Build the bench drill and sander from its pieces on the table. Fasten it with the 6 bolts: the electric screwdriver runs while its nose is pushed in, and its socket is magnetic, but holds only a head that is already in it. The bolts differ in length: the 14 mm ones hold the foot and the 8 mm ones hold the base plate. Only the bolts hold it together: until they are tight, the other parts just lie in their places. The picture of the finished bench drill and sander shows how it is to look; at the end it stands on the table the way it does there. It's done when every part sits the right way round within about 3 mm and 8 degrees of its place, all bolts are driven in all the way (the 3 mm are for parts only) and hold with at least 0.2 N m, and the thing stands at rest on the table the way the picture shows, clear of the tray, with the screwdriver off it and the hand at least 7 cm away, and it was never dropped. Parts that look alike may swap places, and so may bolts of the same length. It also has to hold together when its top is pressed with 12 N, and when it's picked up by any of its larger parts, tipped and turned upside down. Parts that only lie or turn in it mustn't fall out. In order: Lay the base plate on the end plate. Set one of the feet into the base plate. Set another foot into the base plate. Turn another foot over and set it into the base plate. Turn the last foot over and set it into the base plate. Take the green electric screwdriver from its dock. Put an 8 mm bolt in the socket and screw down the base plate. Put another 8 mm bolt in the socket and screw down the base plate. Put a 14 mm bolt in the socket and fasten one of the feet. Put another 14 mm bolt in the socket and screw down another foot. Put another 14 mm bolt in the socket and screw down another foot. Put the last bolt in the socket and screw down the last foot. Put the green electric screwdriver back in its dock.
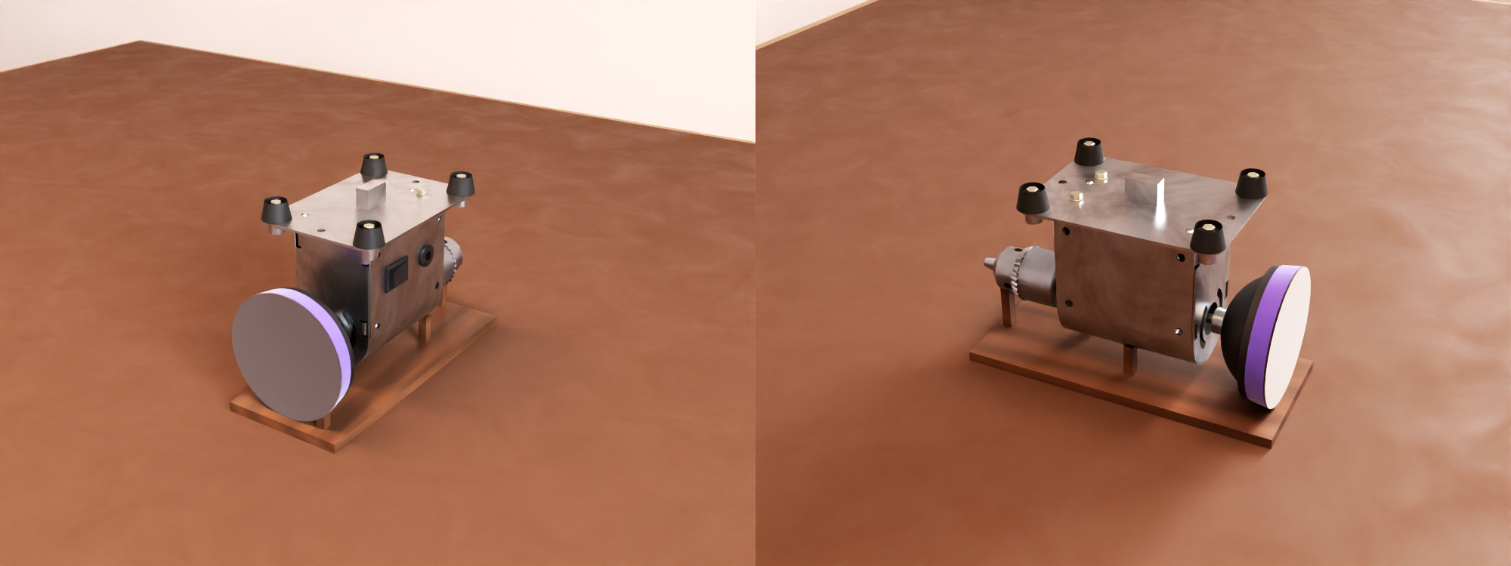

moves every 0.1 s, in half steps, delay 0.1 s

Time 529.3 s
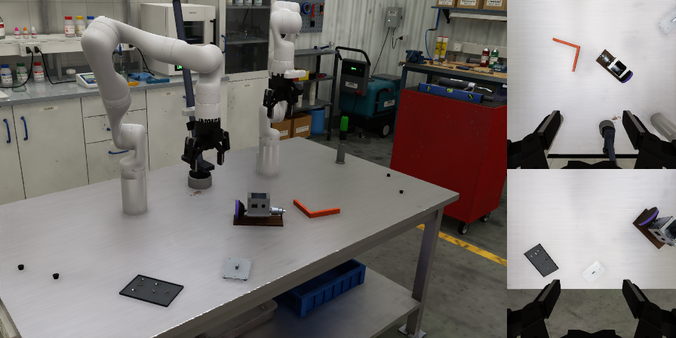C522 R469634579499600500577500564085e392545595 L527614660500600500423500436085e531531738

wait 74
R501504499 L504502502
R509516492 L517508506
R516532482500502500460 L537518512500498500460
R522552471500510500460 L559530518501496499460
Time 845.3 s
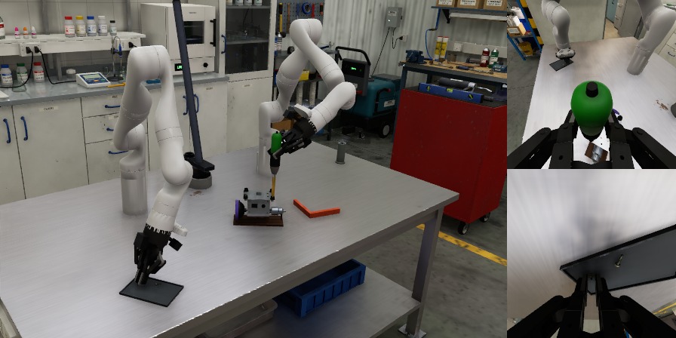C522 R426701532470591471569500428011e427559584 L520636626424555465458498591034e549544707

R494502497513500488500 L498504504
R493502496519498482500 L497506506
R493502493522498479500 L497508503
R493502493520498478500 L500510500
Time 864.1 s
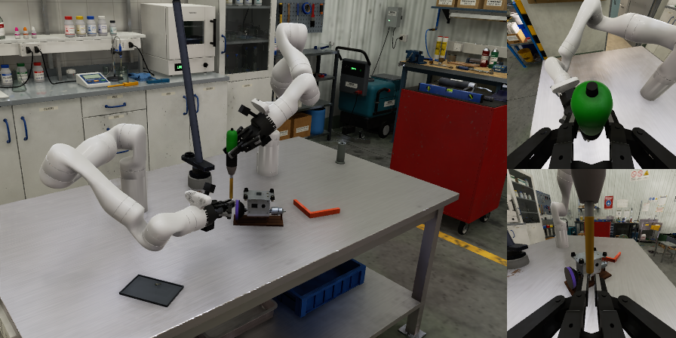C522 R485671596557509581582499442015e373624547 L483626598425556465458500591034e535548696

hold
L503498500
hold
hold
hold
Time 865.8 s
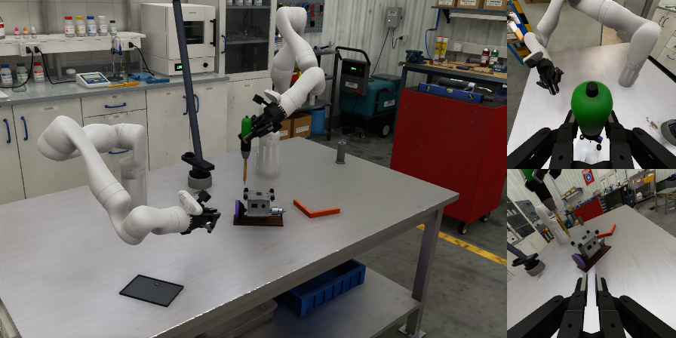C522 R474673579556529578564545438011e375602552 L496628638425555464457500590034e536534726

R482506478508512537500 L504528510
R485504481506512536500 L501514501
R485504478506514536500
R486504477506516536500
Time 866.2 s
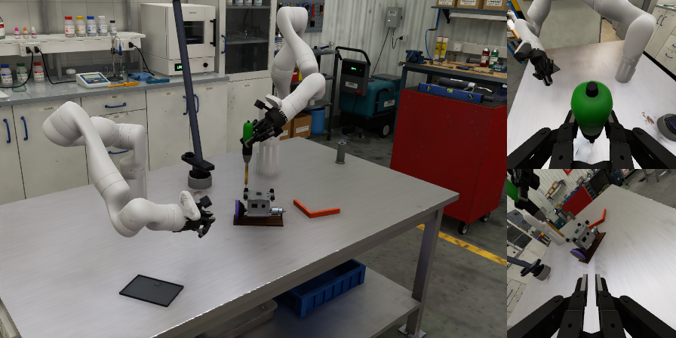C522 R470674576554538575546562436011e378595554 L496632641425555465457500590034e537535724

R485508478506516536500
R485506478505516534500
R486506480505516534500
R485506478505518534500
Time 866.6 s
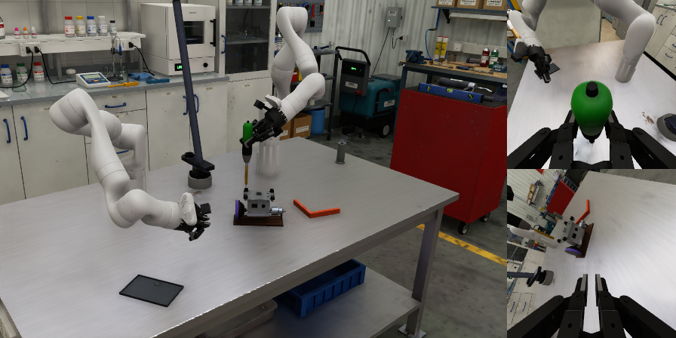C522 R467675571551548571521574436011e383587557 L496632641425556465458500591034e537535724

R485506481506518533500
R485504478505520531500
R485504478503520533500
R485504481503522533500
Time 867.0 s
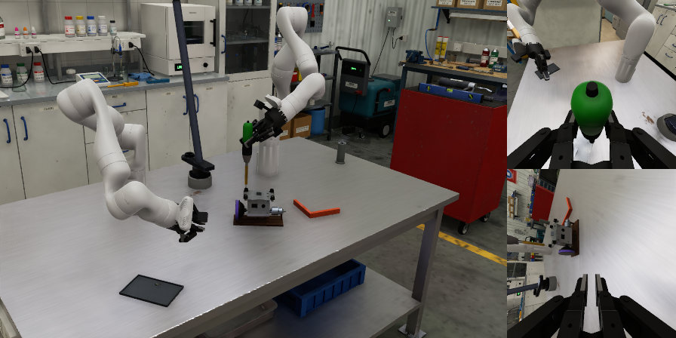C522 R464676566548557567493578438011e387580560 L496632641425556465458500591034e537535724

R485504481503522533500
R481506480502522531500
R485506481502522528500
R482504481504526530500
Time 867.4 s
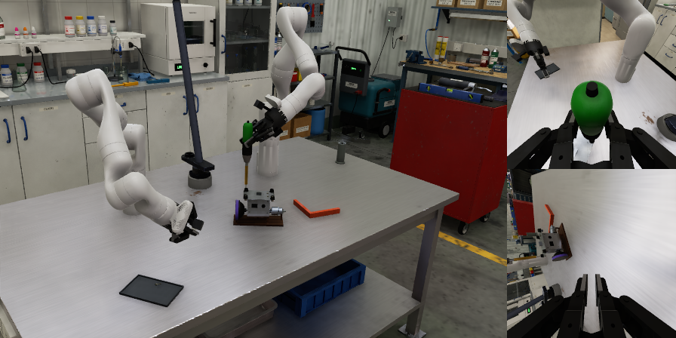C522 R461677562544566561465575444011e392574564 L496632641425556465458500591034e537535724

R485504484504526530500
R485504481501526530500
R483508480499526528500
R486504480501526527500
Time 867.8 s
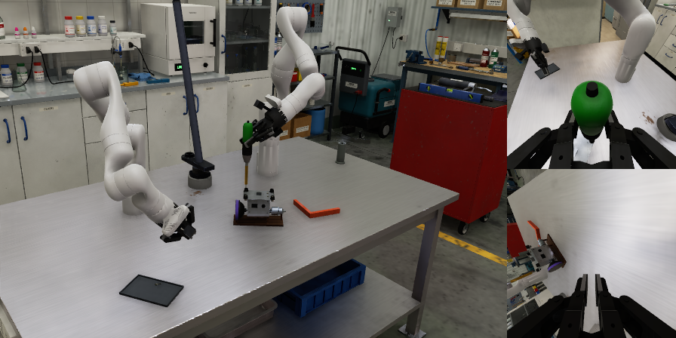C522 R456678558539575554437564456011e397568569 L496632641425556465458500591034e537535724

R485506478501526527500
R486504477501528527500
R486504477499528525500
R486506477499530525500
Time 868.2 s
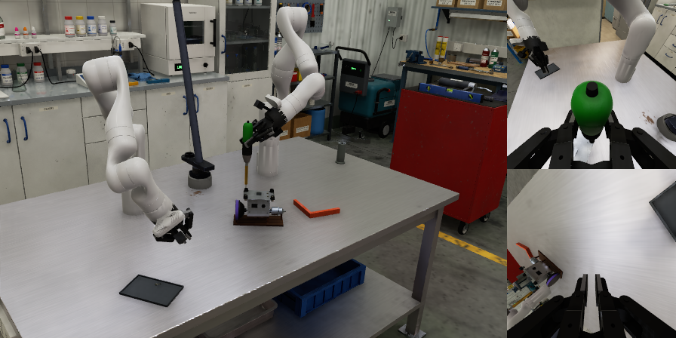C522 R453680553534581547418550472011e402564572 L496632641425556465458500591034e537535724

R486506480498530524500
R486506480498530524500
R483504480498530524500
R485500481497530523500
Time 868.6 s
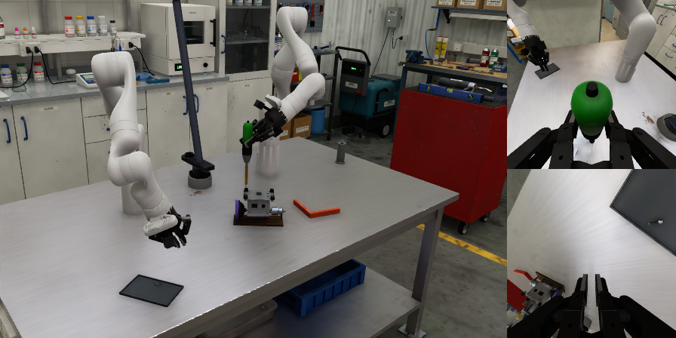C522 R450681549529587540407535492011e407561575 L496632641425556465458500591034e537535724

R481502480495532521500
R482504478495532521500
R484506477495532521500
R486504477495532521500
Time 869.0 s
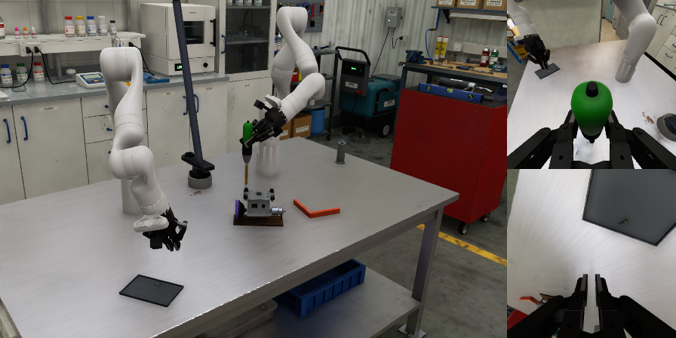C522 R447681545524592532403521511011e410559578 L496632641425556465458500591034e537535724

R484506477494534520500
R485502478494534517500
R483504480494534517500
R483506483494534517500
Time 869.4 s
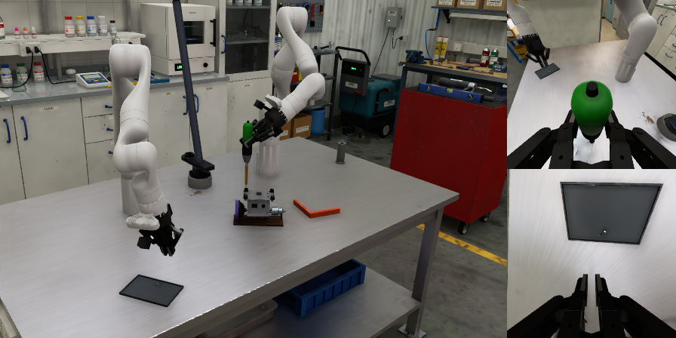C522 R444682540518596523407509535011e415557581 L496632641425556465458500591034e537535724

R485508481491534517500
R485508481491534517500
R488510484491534514500
R488510484490534512500
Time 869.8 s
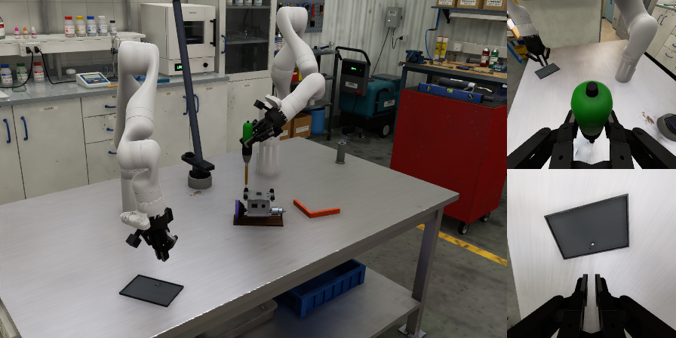C522 R440684536511598515418500557011e421556584 L496632641425556465458500591034e537535724

R490512487490534512500
R492516488490536512500
R492526488488536511500
R490538490490532510500
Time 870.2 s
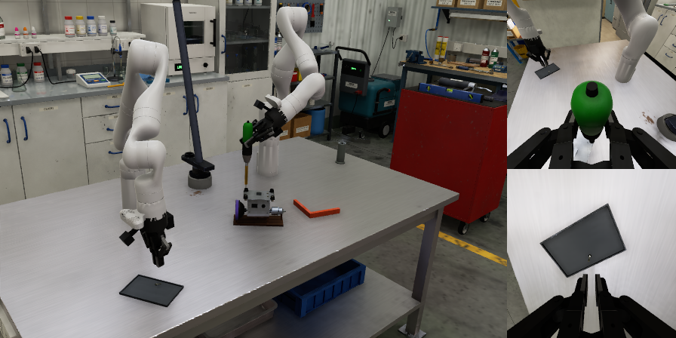C522 R438687533505600506436499577011e427556587 L496632641425556465458500591034e537535724

R493544493493522507500
R496546493496510504500
R499532496
R500514500500500500500
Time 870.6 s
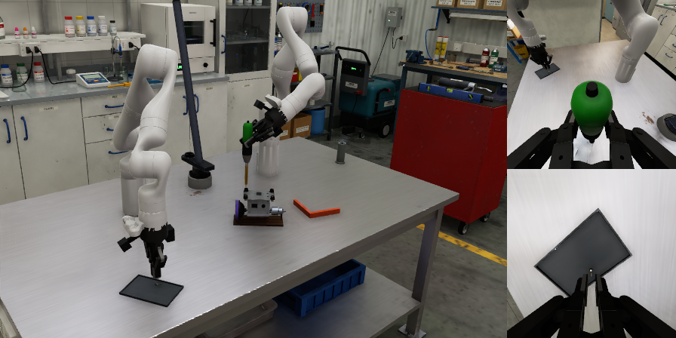C522 R437695531500600500450500586011e433560586 L496632641425556465457500591034e537535724

hold
hold
hold
hold
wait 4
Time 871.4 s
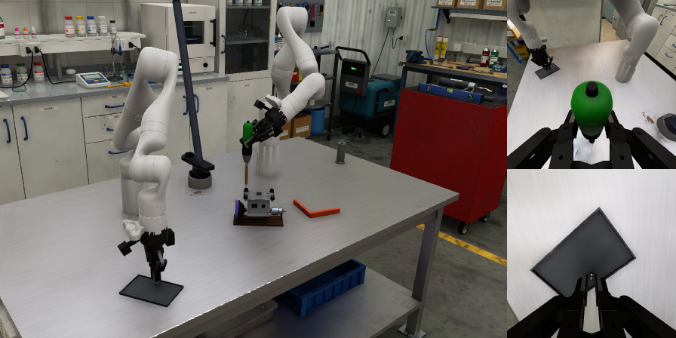C522 R437697531500600500450500586011e433560585 L496632641425556465458500591034e537535724

hold
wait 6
L501500501
R500506500 L503502503
R499514499 L501504504
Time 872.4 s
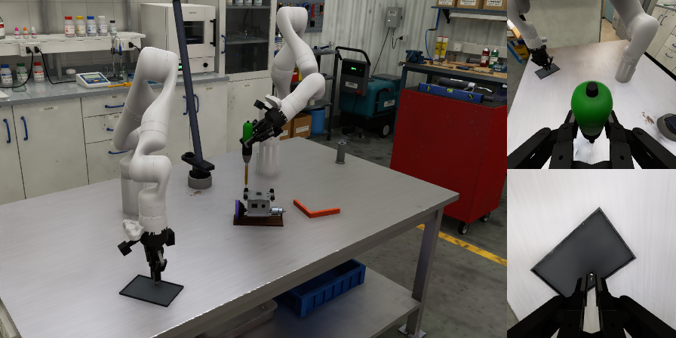C522 R437697531500600500450500586011e433561585 L496632641425556465458500591034e537535724

R500520500 L500506503
R500518500 L500506503
R501514501 L501504501
R501510501 L501504501
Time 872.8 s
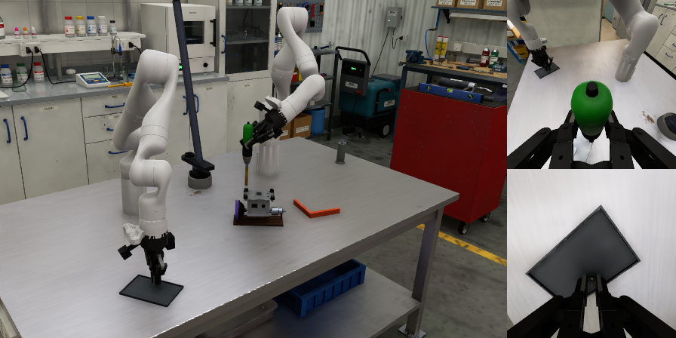C522 R437700531500600500450500586011e434562583 L496634641425556465458500591034e538535724

L500504500
hold
L500500500
R499500499500500500489
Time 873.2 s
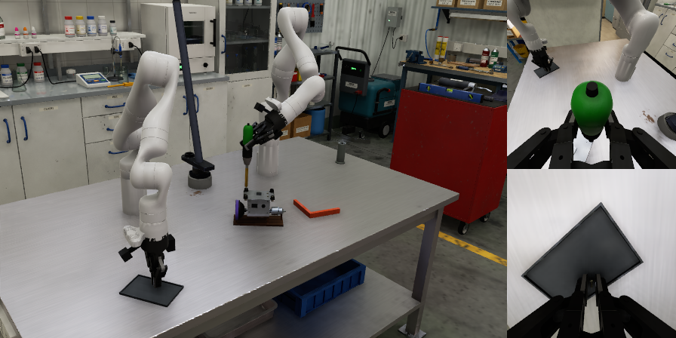C522 R437702531500600500450500586011e434563583 L496635642425555465457500591034e538535723

hold
hold
hold
hold
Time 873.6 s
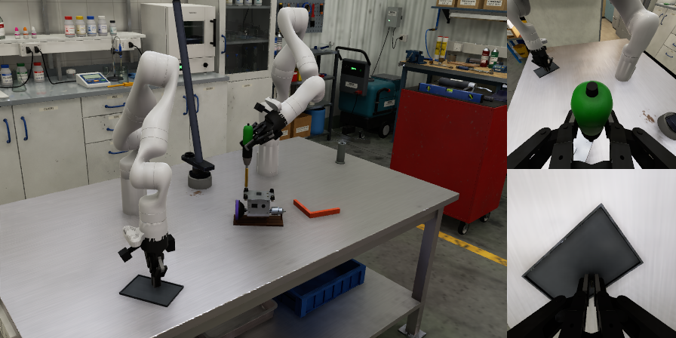C522 R437702531500600500450500586006e434563583 L496635642425556465457500591034e538535723

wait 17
L499500501
R499500496 L499504501
R496500493 L499504501
R495500489 L499504501
R496500490 Le493500496
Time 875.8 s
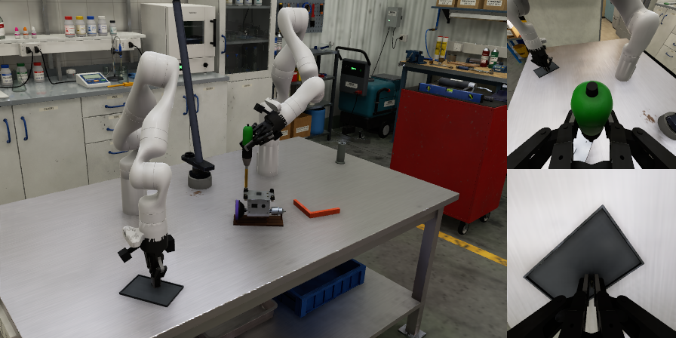C522 R436702530500600500450500586006e434563582 L496636642425555465458500591034e538535722

R497500491 L501502501
R499500493 L501502504
R499500496500500500515 L498502507
R500500500500500500505 L497500508
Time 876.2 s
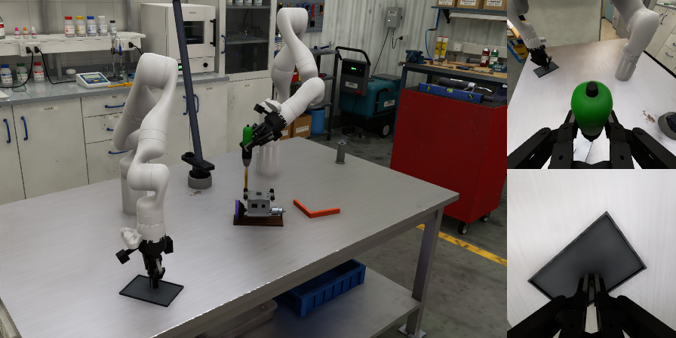C522 R436702528500600500450500586006e433564581 L496636642425555464457500590034e537535722

L498500504
hold
hold
hold
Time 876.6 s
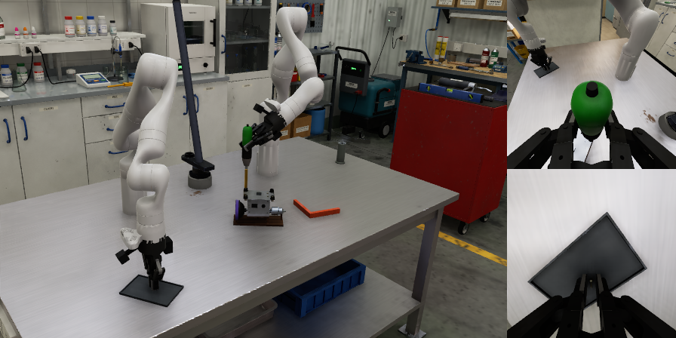C522 R436702528500600500450500586011e433564581 L496636643425555464457501590034e537535723

hold
hold
hold
hold
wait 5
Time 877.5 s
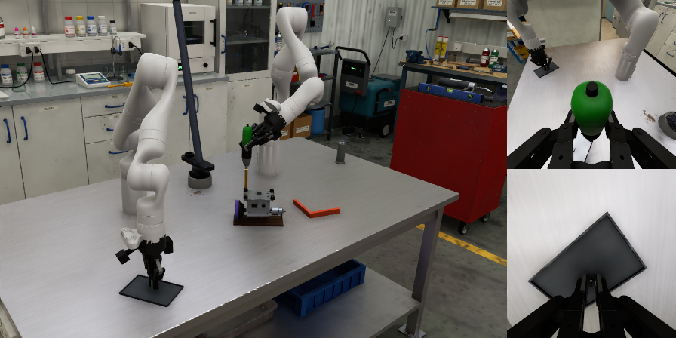C522 R436702528500600500450500586011e433564581 L496636643425555464457501590034e537535723

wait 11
R503500500 L500500500
R508498503500496500500 L502500496
R513498507500492500500 L503500492
R514498509500490500500 L502500493
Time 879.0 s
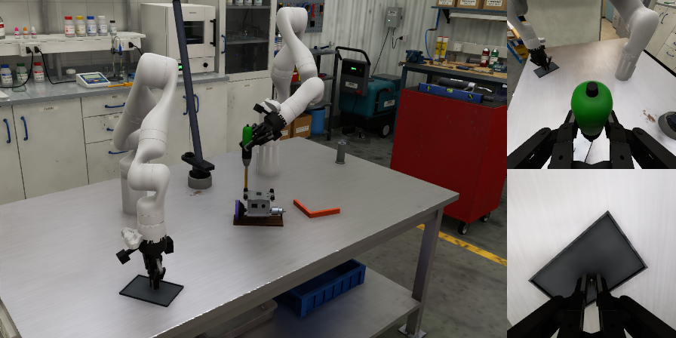C522 R436702528500600500449500586011e433564581 L496636642425555464457501591034e537535723

R513500507500492500503 L502500496
R507502504500496500503 L502498496
R501502501500498500503 L504498496
R499502499500500500494
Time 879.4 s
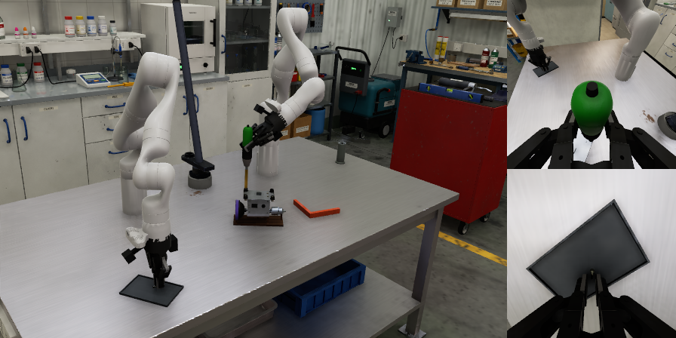C522 R439702530500600500444500583014e434564582 L496636641424556465458499591034e537536721

R500502500
hold
R499502501500500500492
hold
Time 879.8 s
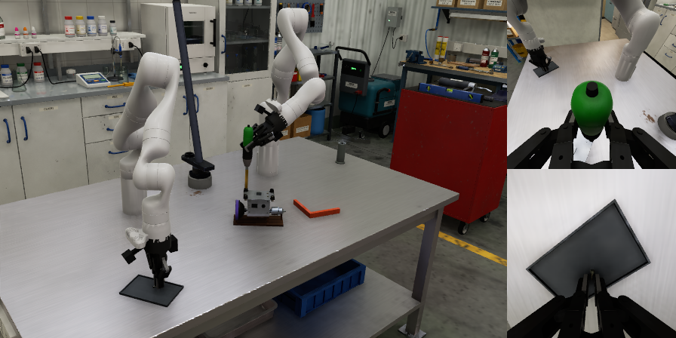C522 R439702530500600500444500583003e434564582 L497636641424555465458499591034e538536721

hold
hold
hold
hold
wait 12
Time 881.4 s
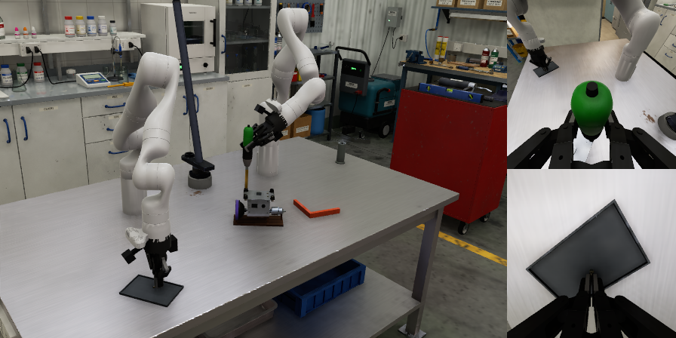C522 R439702530500600500444500583002e434564582 L497636641424555465458499591034e538536721

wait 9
R500496500 L500500500
R499480499 L500502503
R501460499499496499500 L497506506
R506444503503484494500 L498508504
R508446509507474490500 L500508503
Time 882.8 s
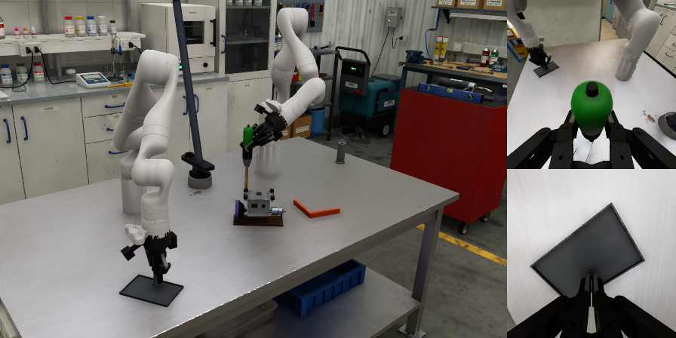C522 R439696530501600500442501582002e431560585 L496636642424555465457500591034e537536721

R507458510509470489500 L500508500
R508472514509466486500
R508480514507464485500 L500508500
R507480513506466483500
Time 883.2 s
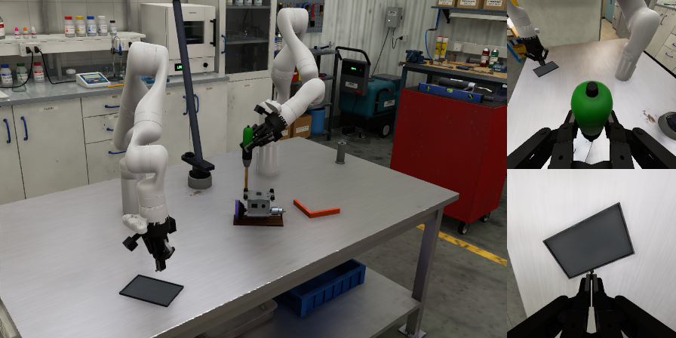C522 R440689533508600506427501568002e425557585 L496637642424555465457499591034e538536721

R510482516506466483500
R510484516506466483500
R511486517505466482500 L501506501
R509490519505466482500
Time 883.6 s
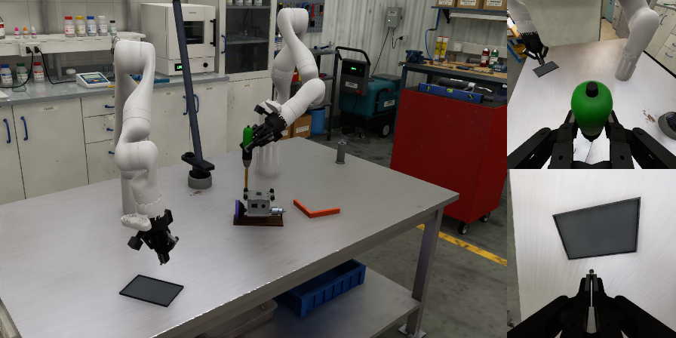C522 R442685536517598513412509547002e417556583 L496637642424555465458499591034e538536721

R512492521503466480500
R515494522503468480500 L500506500
R515494524502468479500
R515494524502468479500 L500508500
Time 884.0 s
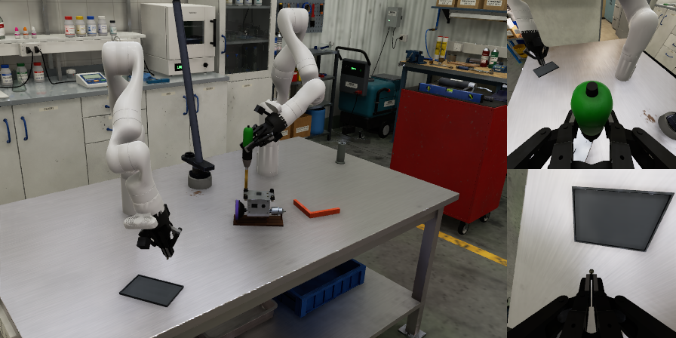C522 R445683540526594521405520525002e409556581 L496637642424555465458500591034e538536721

R515496524501468477500
R516496526501468477500 L500508503
R515496527498470477500
R515492527498470477500 L500506500
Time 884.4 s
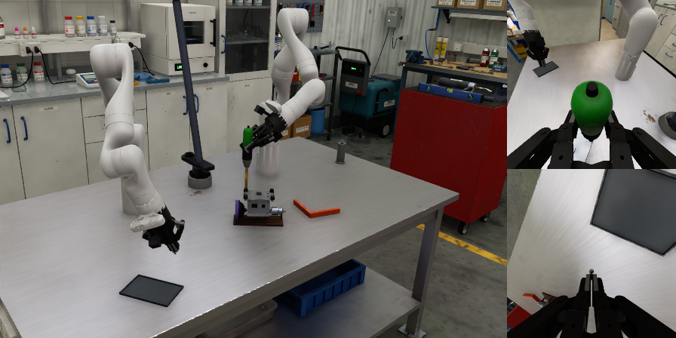C522 R448682545535589528407536502002e402558578 L496637642424555465458500591034e538536721

R516494526496470476500 L500506500
R515494524496470476500
R515494527496470476500
R515492527495472474500
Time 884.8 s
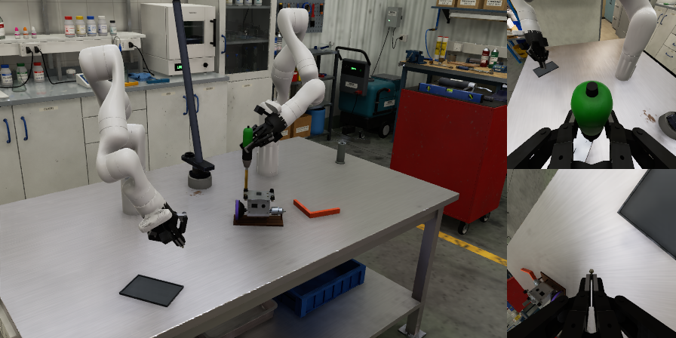C522 R452680551543583535418552478002e394560575 L496637642424555464457500590034e538536721

R516492526495472474500 L500508500
R516494523494474473500
R516496523495474472500
R515496524495474472500 L500506500
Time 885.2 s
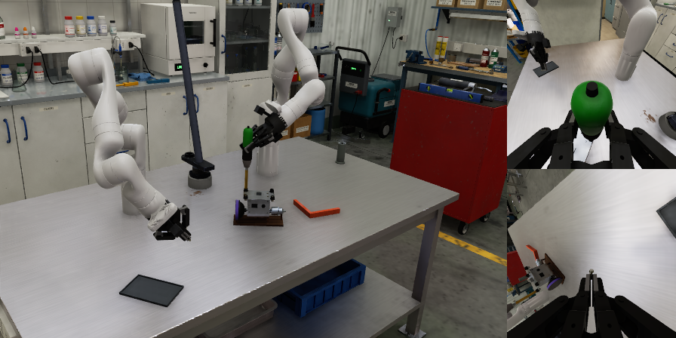C522 R455679556550577541433564461002e389562574 L496637642424555465457500591034e538536721

R515496527492474472500
R515494527491476470500
R514494526491478470500
R514496526491478470500
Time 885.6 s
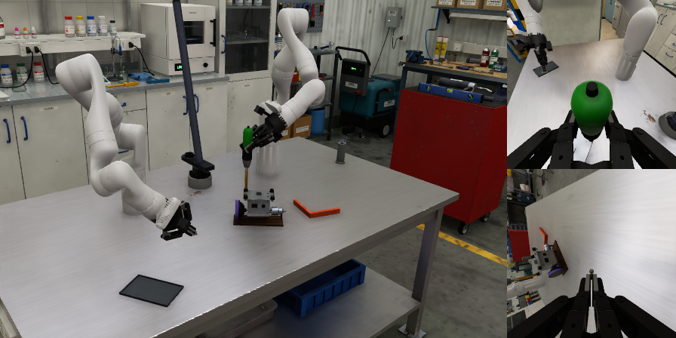C522 R458678562557568546457572447002e382567570 L496637642424555465458500591034e538536721

R514496526489478471500
R515496524489478471500 L500508500
R515494524489480469500
R516496529489480469500
